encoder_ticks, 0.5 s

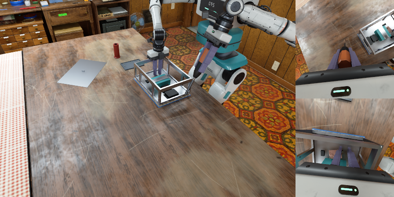R joints 93 9 -115 80 -83 66 157, 478 -23 793, 0 0 -100, -100 -4 0, 24. L joints 104 72 -82 108 -93 90 16, 497 371 1057, 40 0 -92, -31 -94 -14, 34. Torso joints 338. Base. Camera 1041 937 1522, -35 -68 -65, -89 46 0
3104,2153,742,2957,1108,2804,3830,24,3235,2868,1114,3276,990,3069,2225,34,338,0,0,2048

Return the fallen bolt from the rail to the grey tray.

3112,2156,733,2977,1111,2798,3843,23,3237,2868,1116,3277,990,3070,2226,24,339,0,0,2048
